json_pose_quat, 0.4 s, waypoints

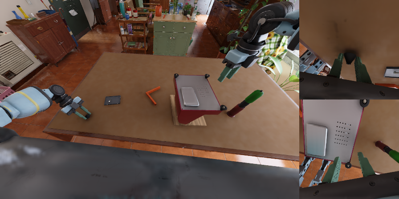R 541 -292 311, -1 0 -100, 50 -86 0, 42. L 425 452 22, -18 -56 -81, 95 -31 0, 28. Base. Camera 157 8 605, 60 6 -79, 11 -99 0
{"right": {"position": [0.541, -0.292, 0.311], "rotation": [0.000, -0.966, -0.260, 0.004], "gripper": 0.042}, "left": {"position": [0.425, 0.452, 0.022], "rotation": [0.182, 0.770, 0.557, -0.252], "gripper": 0.028}, "base": [0.000, 0.000, 0.000]}

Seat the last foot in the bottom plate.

{"right": {"rotation": [0.000, -0.966, -0.260, 0.005]}, "left": {"position": [0.423, 0.446, 0.027], "rotation": [0.038, 0.808, 0.585, -0.055], "gripper": 0.026}}
